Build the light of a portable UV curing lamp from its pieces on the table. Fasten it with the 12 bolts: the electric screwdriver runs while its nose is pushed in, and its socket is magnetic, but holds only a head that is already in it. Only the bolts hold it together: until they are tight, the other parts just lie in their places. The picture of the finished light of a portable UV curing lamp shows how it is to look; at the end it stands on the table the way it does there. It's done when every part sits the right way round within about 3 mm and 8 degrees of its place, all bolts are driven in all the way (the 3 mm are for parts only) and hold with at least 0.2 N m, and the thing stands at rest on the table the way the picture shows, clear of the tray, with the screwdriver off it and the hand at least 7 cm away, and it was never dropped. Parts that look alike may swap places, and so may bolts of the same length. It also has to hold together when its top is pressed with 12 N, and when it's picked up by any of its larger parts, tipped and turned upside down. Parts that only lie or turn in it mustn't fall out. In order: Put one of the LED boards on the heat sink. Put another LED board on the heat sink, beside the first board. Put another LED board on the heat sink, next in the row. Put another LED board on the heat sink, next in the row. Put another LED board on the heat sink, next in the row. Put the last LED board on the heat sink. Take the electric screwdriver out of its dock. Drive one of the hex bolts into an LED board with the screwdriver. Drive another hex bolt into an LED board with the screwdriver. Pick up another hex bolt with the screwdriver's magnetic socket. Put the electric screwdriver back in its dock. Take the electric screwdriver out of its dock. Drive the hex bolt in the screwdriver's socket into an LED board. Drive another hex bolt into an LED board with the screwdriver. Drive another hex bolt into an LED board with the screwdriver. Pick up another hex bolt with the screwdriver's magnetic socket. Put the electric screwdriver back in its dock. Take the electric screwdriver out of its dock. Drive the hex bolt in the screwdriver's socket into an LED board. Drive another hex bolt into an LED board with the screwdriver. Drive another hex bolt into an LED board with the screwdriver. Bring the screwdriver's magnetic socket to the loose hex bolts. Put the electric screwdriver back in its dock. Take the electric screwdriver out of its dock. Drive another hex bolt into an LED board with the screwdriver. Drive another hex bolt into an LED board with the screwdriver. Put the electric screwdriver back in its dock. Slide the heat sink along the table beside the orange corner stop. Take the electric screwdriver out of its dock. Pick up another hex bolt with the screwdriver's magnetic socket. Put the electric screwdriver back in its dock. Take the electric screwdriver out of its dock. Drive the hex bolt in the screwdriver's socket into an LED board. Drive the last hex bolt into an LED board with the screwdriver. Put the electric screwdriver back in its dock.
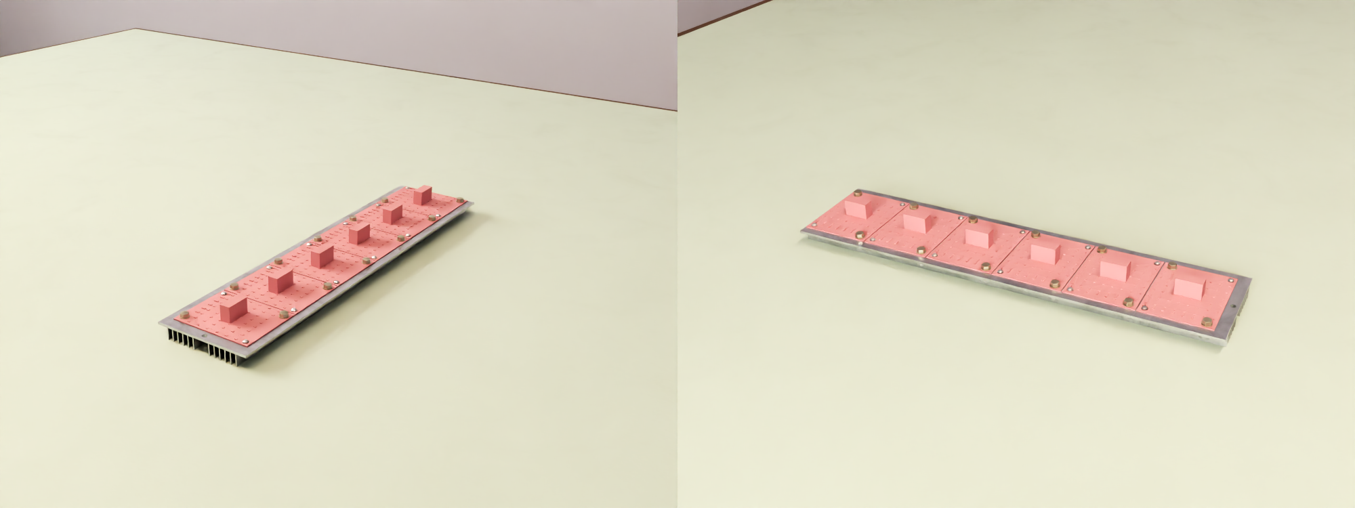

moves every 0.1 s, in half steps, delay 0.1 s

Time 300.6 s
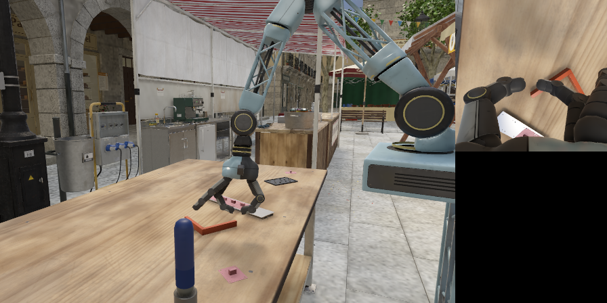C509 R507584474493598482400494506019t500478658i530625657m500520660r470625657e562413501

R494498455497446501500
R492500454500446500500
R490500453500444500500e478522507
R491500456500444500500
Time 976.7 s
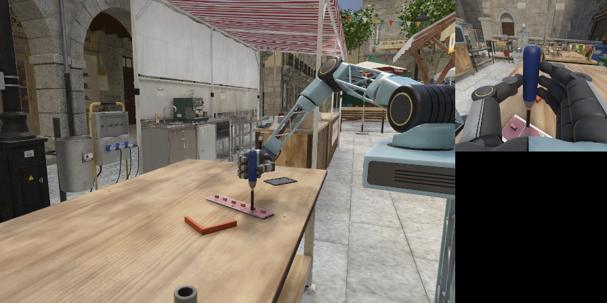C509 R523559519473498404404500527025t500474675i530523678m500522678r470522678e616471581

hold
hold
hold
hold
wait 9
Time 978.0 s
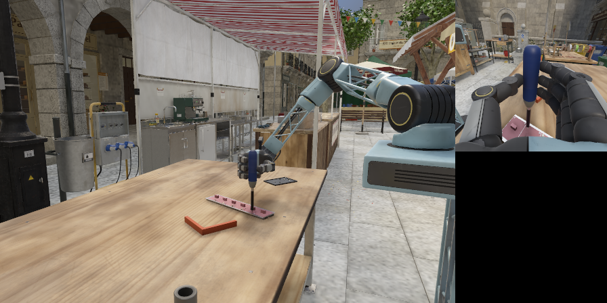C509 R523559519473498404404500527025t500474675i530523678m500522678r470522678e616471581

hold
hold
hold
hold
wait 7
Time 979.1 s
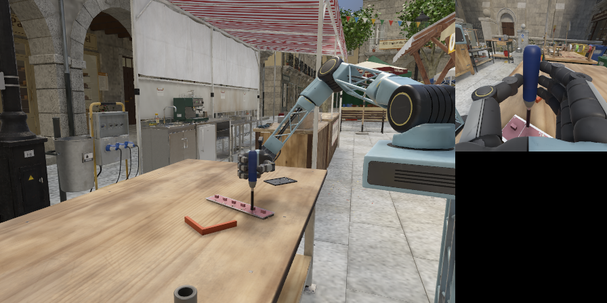C509 R523559519473498404404500527025t500474675i530523678m500522678r470522678e616471581

hold
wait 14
Rt500524490r500487496
hold
hold
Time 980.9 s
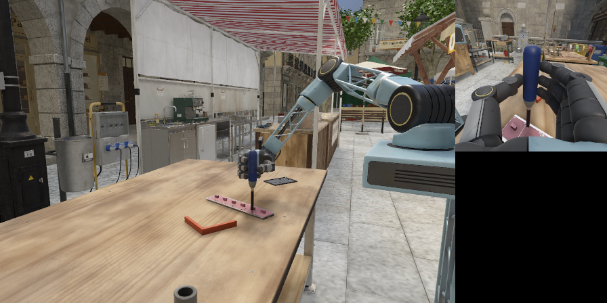C509 R523559519473498404404500527025t500474675i530523678m500523678r470522678e616471581

hold
hold
hold
hold
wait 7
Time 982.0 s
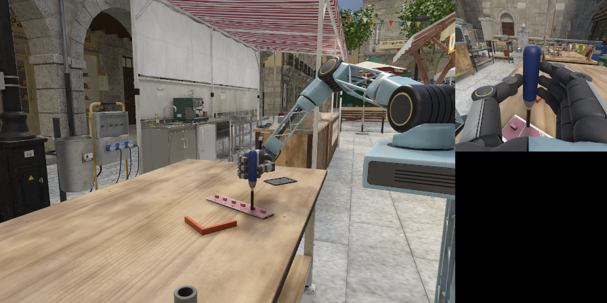C509 R523559519473498404404500527025t500474675i530523678m500523678r470522678e616471581

hold
hold
hold
hold
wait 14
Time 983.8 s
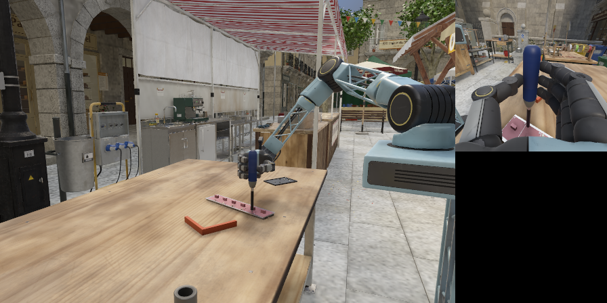C509 R523559519473498404404500527025t500474675i530523678m500523678r470522678e616471581

hold
hold
hold
hold
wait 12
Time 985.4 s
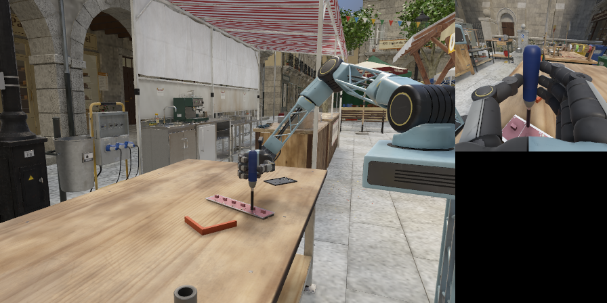C509 R523559519473498404404500527025t500474675i530523678m500523678r470522678e616471581

hold
hold
hold
hold
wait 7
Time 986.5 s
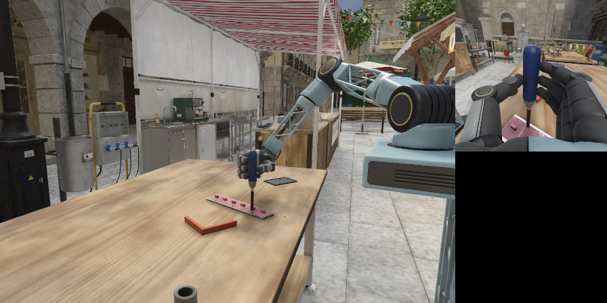C509 R523559519473498404404500527025t500474675i530523678m500523678r470522678e616471581

hold
hold
hold
hold
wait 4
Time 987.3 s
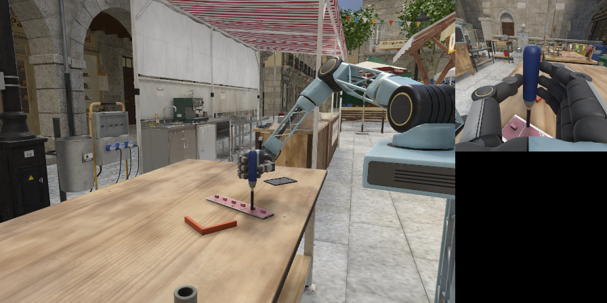C509 R523559519473498404404500527025t500474675i530523678m500523678r470522678e616471581

hold
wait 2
Rt500524491
hold
hold
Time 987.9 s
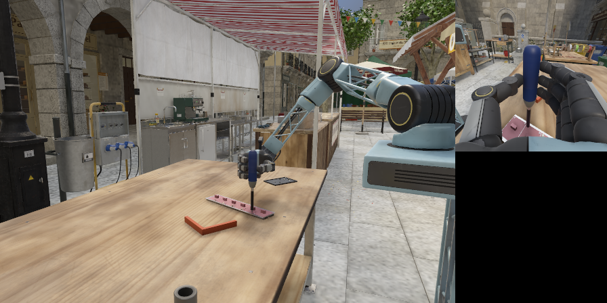C509 R523559519473498404404500527025t500474675i530523678m500522678r470522678e616471581

hold
hold
Rr500486495
hold
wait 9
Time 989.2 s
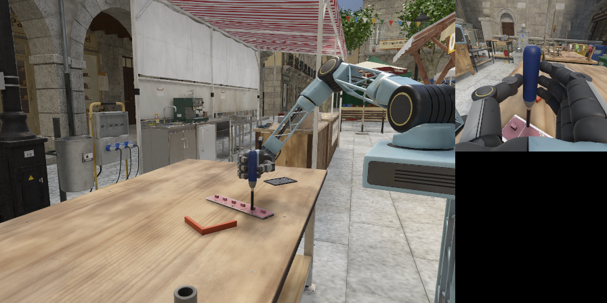C509 R523559519473498404404500527025t500474675i530523678m500522678r470522678e616471581

hold
hold
hold
hold
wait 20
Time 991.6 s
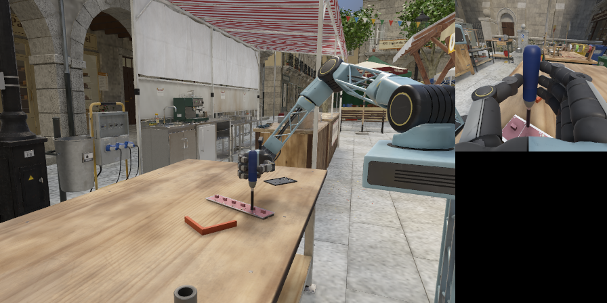C509 R523559519473498404404500527025t500474675i530523678m500522678r470522678e616471581

hold
hold
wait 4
R498496499
R498494496
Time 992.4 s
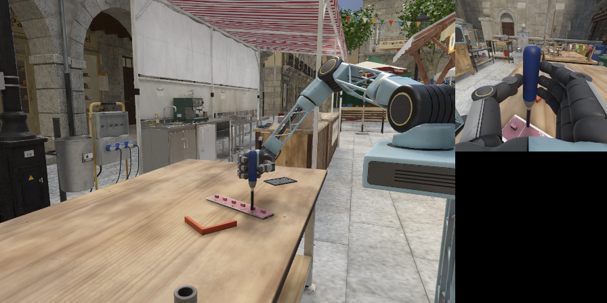C509 R523559519473498404404500527025t500474675i530523678m500522678r470522678e616471581

R499494494
R499496494
hold
R501498498
